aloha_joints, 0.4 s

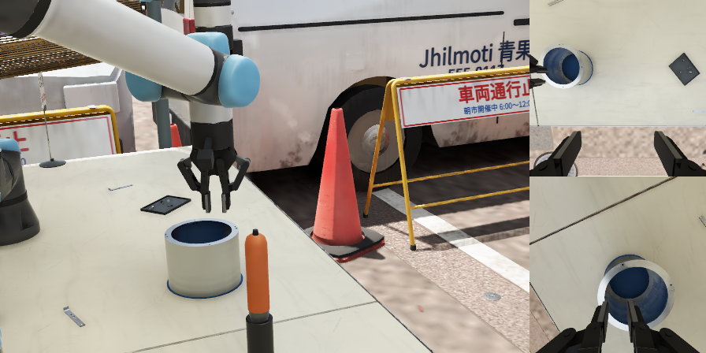R joints 30 13 102 115 90 -37, 466 -25 172, 0 0 -100, -92 39 0, 24. L joints 13 3 91 94 90 13, 532 177 318, 1 0 -100, 0 100 0, 85. Camera 213 -1107 557, 29 91 -30, 95 -32 -4
[0.222, 0.056, 1.590, 1.647, 1.570, 0.222, 1.00, 0.530, 0.225, 1.782, 2.007, 1.566, -0.638, 0.28]

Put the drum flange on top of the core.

[0.222, 0.056, 1.590, 1.646, 1.570, 0.222, 1.00, 0.335, 0.215, 1.761, 1.975, 1.572, -0.854, 0.28]
